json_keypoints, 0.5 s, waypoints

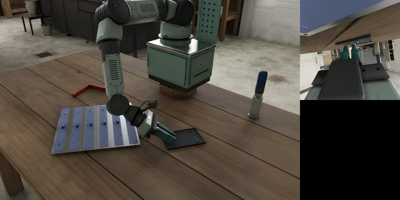R 369 264 30, -52 66 -55, -78 -62 0, 12. Camera 975 748 609, -63 -61 -48, -70 72 0
{"arm": {"points": [432.1, 185.1, 95.5, 382.0, 273.8, 30.1, 356.9, 253.8, 30.0]}}

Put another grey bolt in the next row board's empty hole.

{"arm": {"points": [432.5, 185.5, 87.1, 382.5, 274.3, 21.7, 357.4, 254.2, 21.6]}}
